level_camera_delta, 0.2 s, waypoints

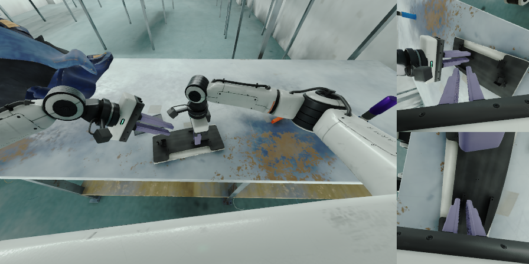R -6 491 315, -2 100 -2, -23 1 97, 15. L -108 372 284, 67 70 26, -54 70 -47, 16. Base. Head -6 54. Camera 527, 0 81 59, 100 0 0

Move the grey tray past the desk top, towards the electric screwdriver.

R501482501500500500500 L500500500500500500500 B500500500
